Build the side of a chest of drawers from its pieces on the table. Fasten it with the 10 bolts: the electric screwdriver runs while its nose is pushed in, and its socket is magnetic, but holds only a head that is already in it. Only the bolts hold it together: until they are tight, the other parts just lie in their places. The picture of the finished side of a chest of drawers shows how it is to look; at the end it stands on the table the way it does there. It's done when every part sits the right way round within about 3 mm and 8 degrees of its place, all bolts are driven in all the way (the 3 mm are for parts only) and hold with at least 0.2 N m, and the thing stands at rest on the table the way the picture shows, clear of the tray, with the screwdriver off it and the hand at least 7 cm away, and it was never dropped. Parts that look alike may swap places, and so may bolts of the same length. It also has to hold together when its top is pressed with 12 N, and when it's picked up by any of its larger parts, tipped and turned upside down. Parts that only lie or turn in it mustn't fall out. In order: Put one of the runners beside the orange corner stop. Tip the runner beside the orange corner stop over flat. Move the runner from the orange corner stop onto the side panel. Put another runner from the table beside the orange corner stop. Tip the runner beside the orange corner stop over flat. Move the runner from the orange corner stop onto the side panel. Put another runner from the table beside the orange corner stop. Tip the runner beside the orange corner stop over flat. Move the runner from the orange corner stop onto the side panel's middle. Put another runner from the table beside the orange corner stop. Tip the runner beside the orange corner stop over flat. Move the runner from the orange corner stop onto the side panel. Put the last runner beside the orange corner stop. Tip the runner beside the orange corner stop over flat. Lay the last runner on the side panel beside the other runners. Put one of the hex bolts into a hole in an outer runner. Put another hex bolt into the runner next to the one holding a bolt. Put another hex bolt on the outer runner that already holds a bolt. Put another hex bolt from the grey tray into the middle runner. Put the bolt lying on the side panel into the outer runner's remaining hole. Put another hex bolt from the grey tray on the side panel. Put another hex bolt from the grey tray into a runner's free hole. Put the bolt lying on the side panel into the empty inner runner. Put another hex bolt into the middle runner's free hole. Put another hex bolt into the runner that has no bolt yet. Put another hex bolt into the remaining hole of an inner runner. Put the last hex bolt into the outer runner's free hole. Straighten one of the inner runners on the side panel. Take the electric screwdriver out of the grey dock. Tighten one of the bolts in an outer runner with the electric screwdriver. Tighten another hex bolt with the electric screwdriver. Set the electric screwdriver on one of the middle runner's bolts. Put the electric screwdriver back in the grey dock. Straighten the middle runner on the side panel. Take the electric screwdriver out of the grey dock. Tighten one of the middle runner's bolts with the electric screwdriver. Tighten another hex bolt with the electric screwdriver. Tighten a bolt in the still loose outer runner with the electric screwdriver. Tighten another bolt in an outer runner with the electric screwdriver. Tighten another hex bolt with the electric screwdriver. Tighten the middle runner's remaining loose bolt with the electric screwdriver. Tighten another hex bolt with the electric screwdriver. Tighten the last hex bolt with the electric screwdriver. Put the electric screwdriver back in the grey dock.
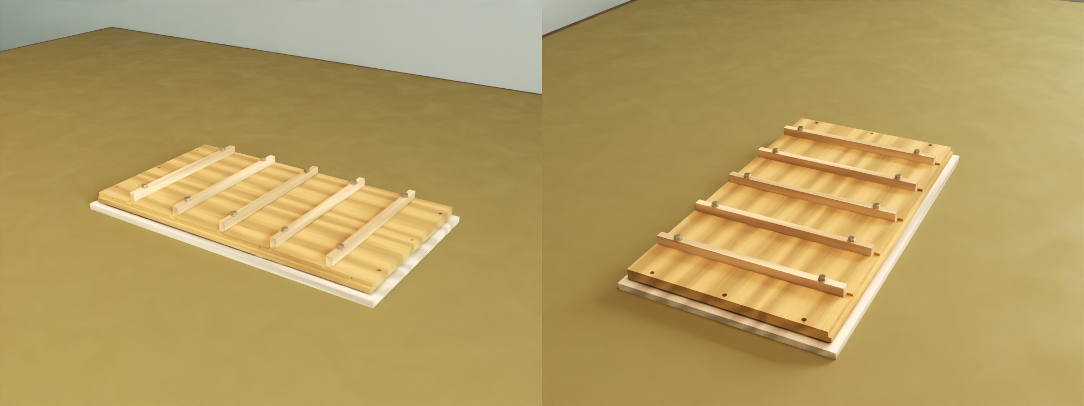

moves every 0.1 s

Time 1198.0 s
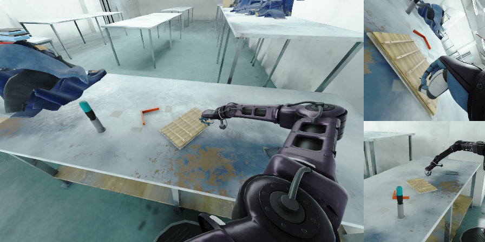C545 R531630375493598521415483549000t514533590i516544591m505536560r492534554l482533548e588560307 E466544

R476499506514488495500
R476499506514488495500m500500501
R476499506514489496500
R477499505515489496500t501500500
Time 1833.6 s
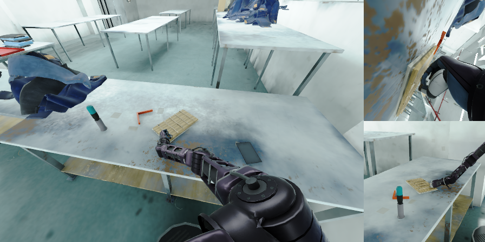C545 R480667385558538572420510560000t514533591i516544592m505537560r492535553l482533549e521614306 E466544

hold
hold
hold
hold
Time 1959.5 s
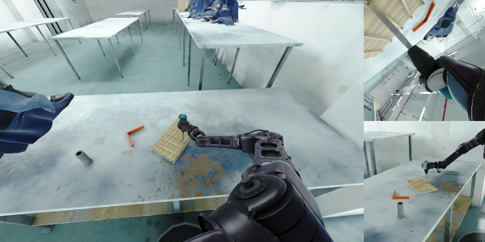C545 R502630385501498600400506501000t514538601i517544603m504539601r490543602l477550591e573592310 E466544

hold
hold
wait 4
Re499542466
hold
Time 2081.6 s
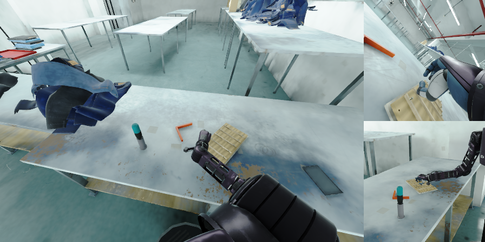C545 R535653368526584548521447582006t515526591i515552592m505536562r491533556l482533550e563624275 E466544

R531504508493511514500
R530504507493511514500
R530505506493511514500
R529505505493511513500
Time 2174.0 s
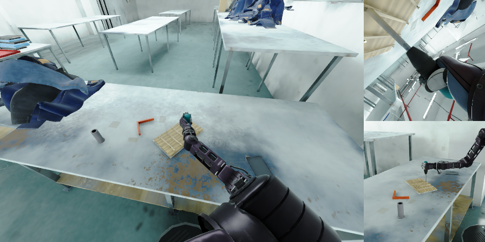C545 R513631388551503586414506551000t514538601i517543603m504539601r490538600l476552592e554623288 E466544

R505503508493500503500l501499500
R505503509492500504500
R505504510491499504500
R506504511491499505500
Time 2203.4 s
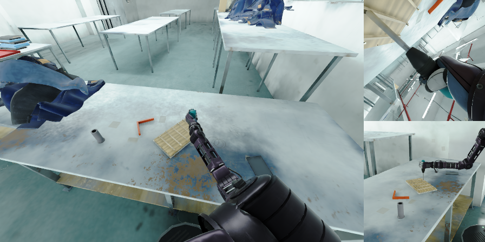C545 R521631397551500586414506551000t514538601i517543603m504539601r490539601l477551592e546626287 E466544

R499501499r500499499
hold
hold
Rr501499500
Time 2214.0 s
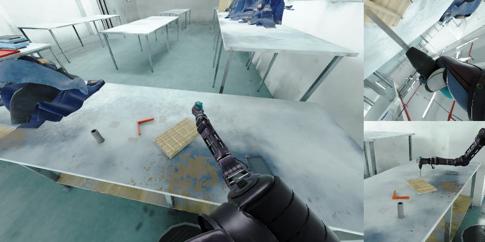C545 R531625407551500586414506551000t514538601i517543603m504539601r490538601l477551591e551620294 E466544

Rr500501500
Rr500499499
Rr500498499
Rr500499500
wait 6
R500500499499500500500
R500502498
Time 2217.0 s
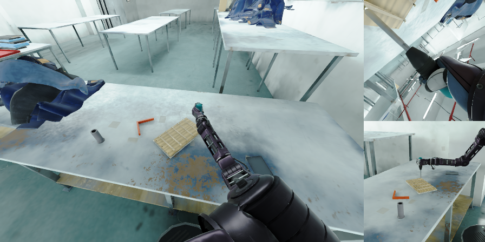C545 R531627407551500586414507551000t514538601i518544603m504539601r490539601l477552591e550620294 E466544

R499498498
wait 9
Rr500499499
hold
hold
hold
hold
hold
R500499498
R500500498
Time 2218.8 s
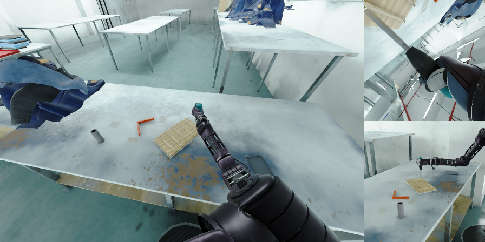C545 R531627406551500586414507551000t514538601i518544603m504539601r490539600l477552591e551620294 E466544

hold
R499500499
R499500499
R500500499
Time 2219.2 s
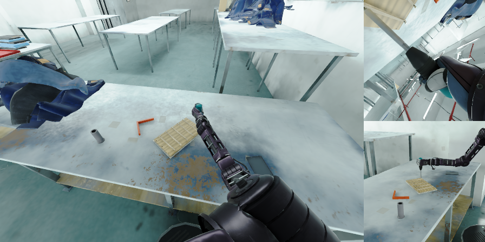C545 R531628406551500586414507551000t514538601i518544603m504539601r490539600l477552591e550621293 E466544

R500500499
hold
R499500499
hold
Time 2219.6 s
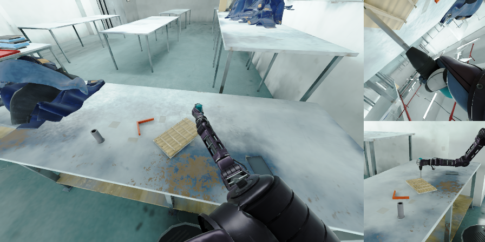C545 R531628406551500586414507551000t514538601i518544603m504539601r490539600l477552591e549621293 E466544

R500501499
hold
hold
hold
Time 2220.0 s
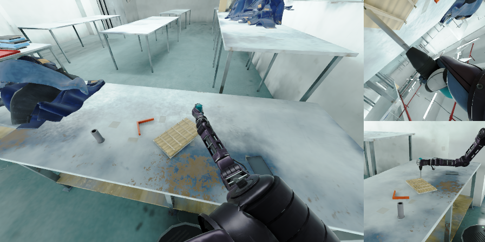C545 R531629407551501586414507551000t514538601i517543603m504539601r490539600l477552591e549621294 E466544

hold
hold
R499500499
Rt505521489
hold
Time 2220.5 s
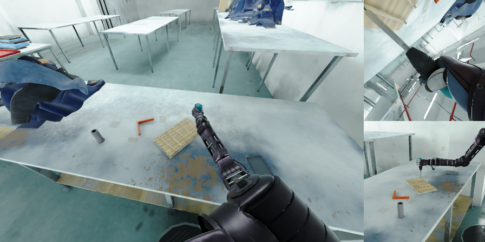C545 R531629407551501586414507551000t514538601i518544603m504539601r490539600l477552591e549621294 E466544

hold
hold
hold
hold
hold
Rl501500500
hold
hold
hold
hold
Rr500501501
hold
hold
hold
hold
hold
hold
hold
hold
hold
Rr500499499
hold
hold
hold
hold
hold
hold
hold
hold
Rl499500500
Ri498479488
Rl501500500
Rl501499500
Rt506520490l501499500
hold
hold
hold
hold
Rl501499500
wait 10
R500501499l501499500
hold
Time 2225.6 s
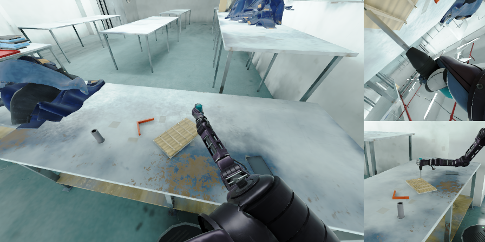C545 R531629407551501586414507551000t514538601i518544603m504539601r490539600l477553592e549621294 E466544

R499502499r500500501
hold
Rr500501501
Rr500502501
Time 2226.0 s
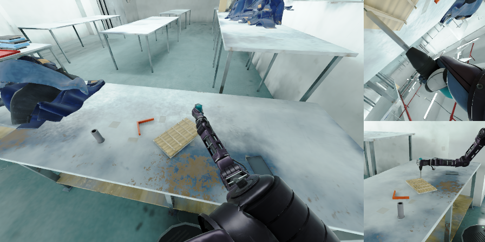C545 R531629407551501586414507551000t514538601i518544603m504539601r490539601l477553592e549621294 E466544

R500502499
Rt505520490
R499502499r500499499
Rr500498499
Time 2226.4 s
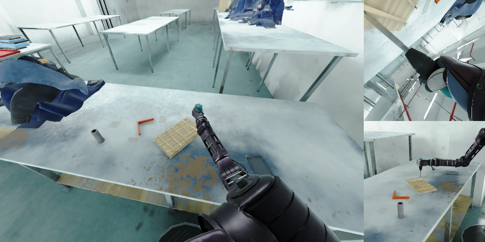C545 R531629407551501586414507551000t514538601i518544603m504539601r490540601l477552592e549621294 E466544

hold
R499502499
Ri498479487r500501500
hold
hold
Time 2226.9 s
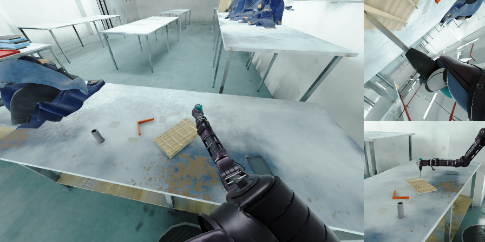C545 R531630407551500586414507551000t514538601i518544603m504539601r490540601l477552592e548621294 E466544

R499502499r500498499
hold
hold
R499502499r500501500
Rr500501501
hold
Rr500499500
R499502499r501500500
Rr500501500
hold
Rr500498499
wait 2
Rr500501500
hold
R499502499
Rr500499500
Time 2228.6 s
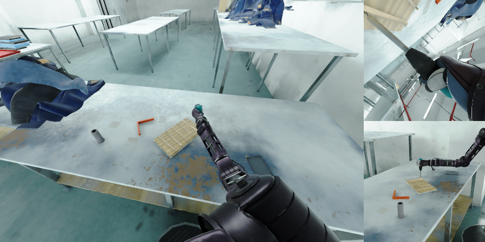C545 R531630407551501586414507551000t514538601i517543603m504539601r490539600l477552592e548621294 E466544

hold
hold
Rt506521489
Rr500501500
hold
hold
Rr500499500
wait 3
Rr500501500
hold
Re493503497
Rr500499500
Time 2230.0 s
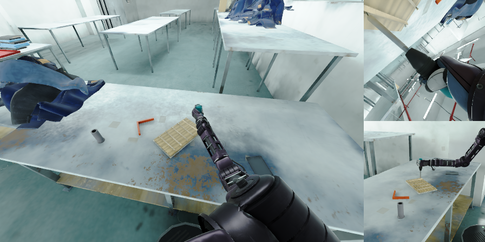C545 R531630407551501586414507551000t514538601i517543603m504539601r490539601l477552592e547622294 E466544

Ri499480488
hold
Rr500501500
R499499499i499479488
R498497500
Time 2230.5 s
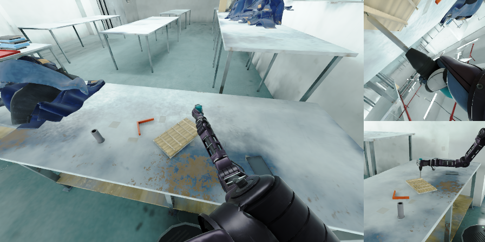C545 R531630407551501586414507551000t514538601i517544603m504539601r490539601l477552592e547622293 E466544

Rr500499500
hold
R499499499
hold
Rr500501500
hold
Rr500499500
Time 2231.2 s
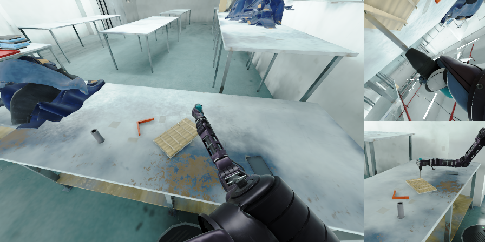C545 R531629407551501586414508551000t514538601i517544603m504539601r490540601l477553592e547621293 E466544

Rt506520490
hold
Rr500501500
Rr500502501
Rr500501500
Rr500499499
hold
Rr500498499
Rr500499500
hold
Rr500501501
Rr500502501
hold
Rr500500499
Rr500498499
hold
Rr500499500
Rr500501501
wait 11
Rl500499500
hold
Rr500500499
hold
Rr500499499
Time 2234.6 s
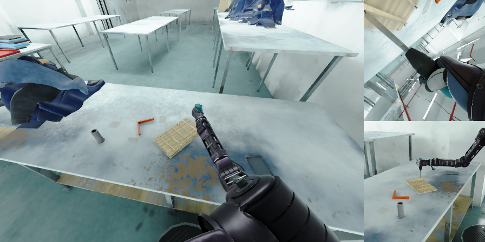C545 R531629407551501586414508551000t514538601i517544603m504539601r490539600l477552592e547621293 E466544

Rl501498500
hold
Rt505520490
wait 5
Rl501498499
hold
hold
Rl501500500
Rr500500501
hold
hold
Rr500501500
Rr500502500
Rr500501500
Rr500498499
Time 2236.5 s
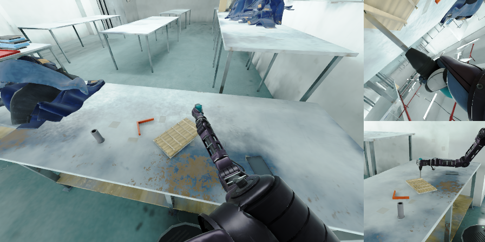C545 R531629407551501586414508551000t514538601i517544603m504539601r490539601l477552591e547621293 E466544

Rl499500500
hold
Rr500501501l500499500
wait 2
R500499499
hold
R499498499
R499498498l501499500
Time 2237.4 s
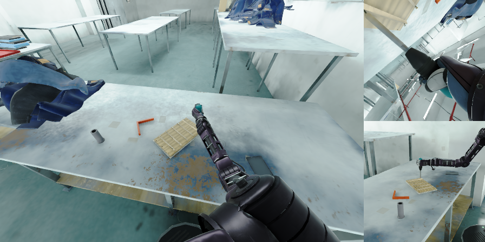C545 R531629407551501586414508551000t514538601i517544603m504539601r490540601l477552592e547621293 E466544

hold
hold
hold
hold
hold
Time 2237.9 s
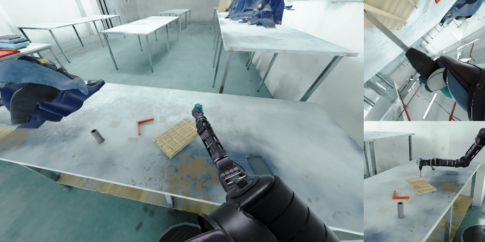C545 R531629406551500586414508551000t514538601i517544603m504539601r490540601l477552592e547622293 E466544

hold
hold
hold
hold
hold
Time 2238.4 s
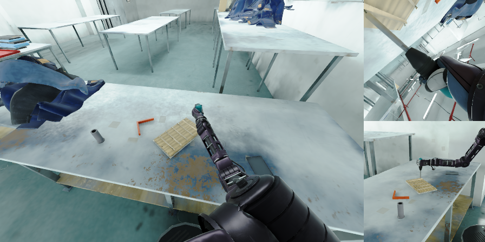C545 R531629406551500586414507551000t514538601i517544603m504539601r490540601l477552592e547622293 E466544

hold
hold
hold
hold
hold
Rt504520490
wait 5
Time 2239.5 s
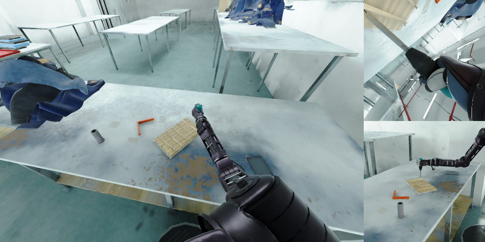C545 R531629406551500586414507551000t514538601i517544603m504539601r490540601l477552592e547622293 E466544

hold
hold
hold
hold
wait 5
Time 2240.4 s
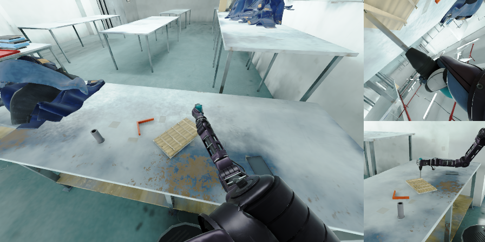C545 R531629406551500586414507551000t514538601i517544603m504539601r490540601l477552592e547622293 E466544

hold
hold
hold
hold
hold
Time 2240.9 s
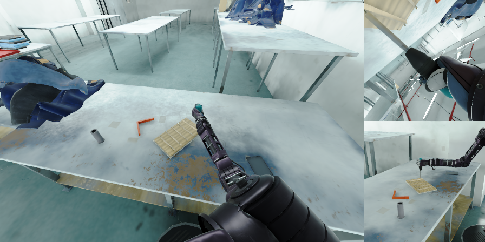C545 R531629406551500586414507551000t514538601i517544603m504539601r490540601l477552592e547622293 E466544

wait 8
Rl500499500
hold
Rt505519491
Rl500498500
hold
Rt505520490
hold
Rl501498499
hold
Rl501499500
Rr500499499
hold
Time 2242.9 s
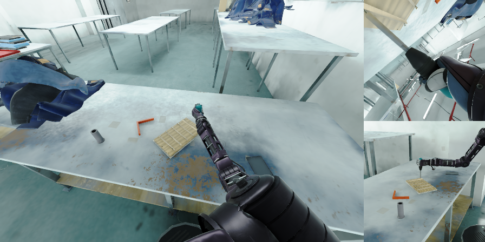C545 R531629406551500586414508551000t514538601i517544603m504539601r490539600l477552592e547622293 E466544

hold
hold
hold
hold
hold
hold
Rt504520490
hold
hold
hold
hold
hold
Rr500501501
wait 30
R499499498
hold
R499499498
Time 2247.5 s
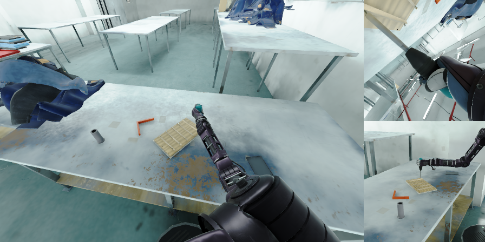C545 R531629406551500586414508551000t514538601i517544603m504539601r490540601l477552592e548622293 E466544

R498499498
R498499498
R498499498
hold
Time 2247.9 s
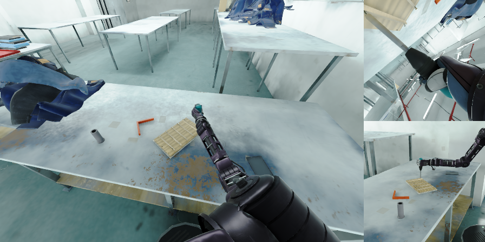C545 R531629406551500586414508551000t514538601i517544603m504539601r490540601l477552592e547622293 E466544

R498499498
hold
R499500498
hold
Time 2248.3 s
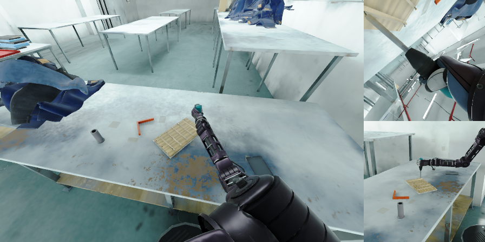C545 R530629406551500586414508551000t514538601i517544603m504539601r490540601l477552592e547622292 E466544

hold
hold
hold
hold
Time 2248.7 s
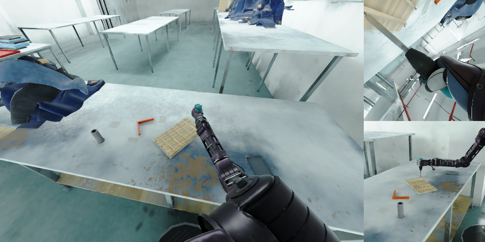C545 R530629406551500586414508551000t514538601i517544603m504539601r490540601l477552592e547622292 E466544

hold
hold
hold
hold
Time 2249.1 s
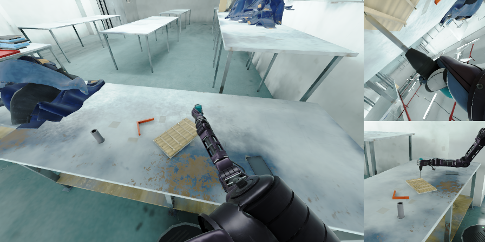C545 R530629406551500586414508551000t514538601i517544603m504539601r490540601l477552592e547622292 E466544

hold
hold
hold
hold
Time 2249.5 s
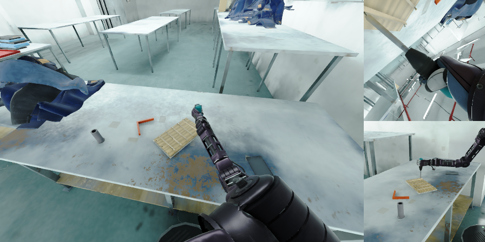C545 R530629406551500586414508551000t514538601i517544603m504539601r490540601l477552592e547622292 E466544

hold
R499499499
hold
hold
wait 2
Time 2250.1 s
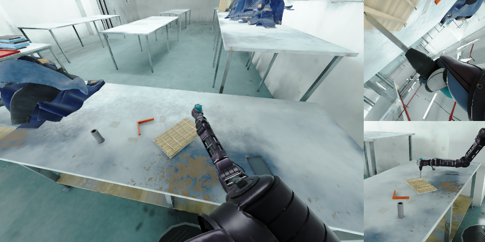C545 R530629406551500586414508551000t514538601i517544603m504539601r490540601l477552592e547622292 E466544

hold
hold
hold
hold
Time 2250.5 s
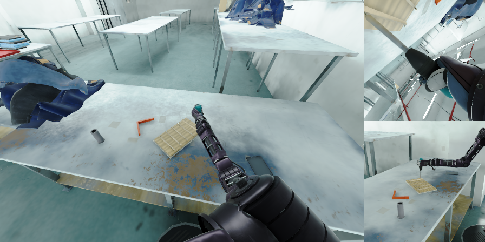C545 R530629406551500586414508551000t514538601i517544603m504539601r490540601l477552592e547622292 E466544

hold
Rt505519491
hold
hold
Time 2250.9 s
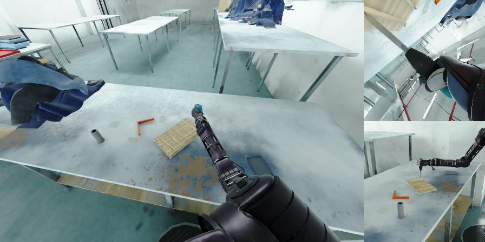C545 R530629406551500586414508551000t514538601i517544603m504539601r490540601l477552592e547622292 E466544

hold
Rt505520490
hold
hold
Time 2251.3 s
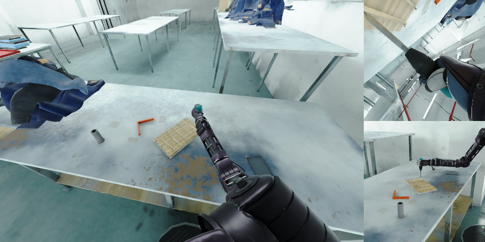C545 R530629406551500586414508551000t514538601i517544603m504539601r490540601l477552592e547622292 E466544

hold
hold
hold
hold
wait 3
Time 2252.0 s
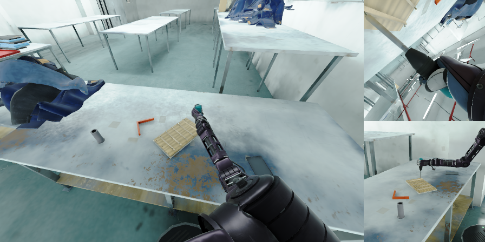C545 R530629406551500586414508551000t514538601i517544603m504539601r490540601l477552592e547622292 E466544

hold
hold
hold
hold
hold
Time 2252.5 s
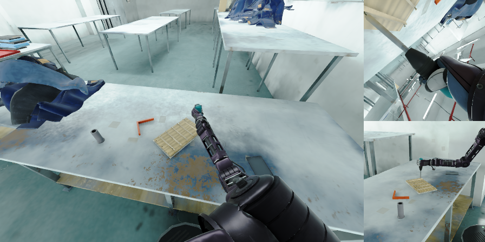C545 R530629406551500586414508551000t514538601i517544603m504539601r490540601l477552592e547622292 E466544

hold
hold
hold
hold
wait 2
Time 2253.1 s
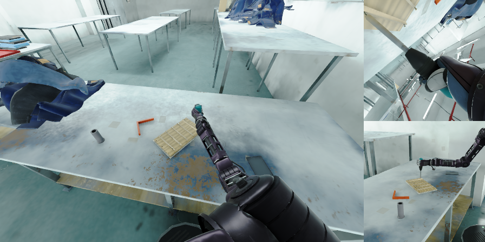C545 R530629406551500586414508551000t514538601i517544603m504539601r490540601l477552592e547622292 E466544

hold
Rr500499499
hold
hold
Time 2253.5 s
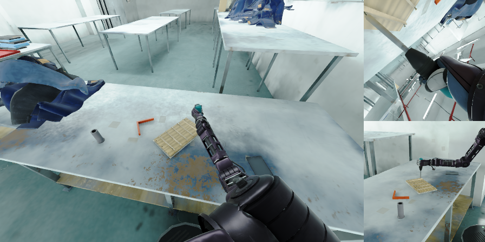C545 R530629406551500586414508551000t514538601i517544603m504539601r490539600l477552592e547622292 E466544

hold
hold
hold
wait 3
R499498498
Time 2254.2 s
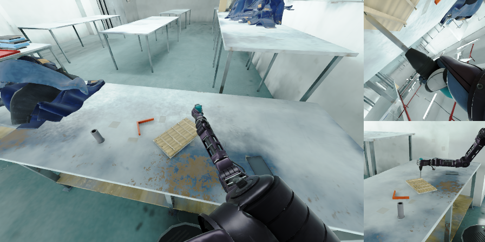C545 R530629406551500586414508551000t514538601i517544603m504539601r490539600l477552592e548622292 E466544

hold
R498498498
hold
Rr500501501
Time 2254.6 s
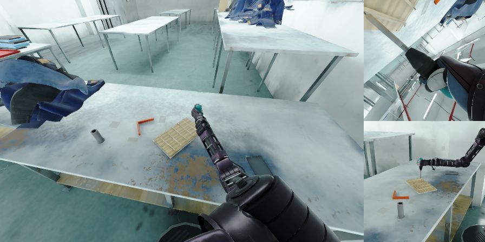C545 R530629405551500586414508551000t514538601i517544603m504539601r490539600l477552592e548622292 E466544

R499498499
hold
hold
Rt504520490
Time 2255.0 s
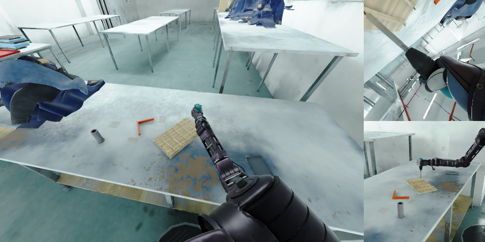C545 R530629405551500586414508551000t514538601i517544603m504539601r490540601l477552592e548622292 E466544

hold
hold
hold
hold
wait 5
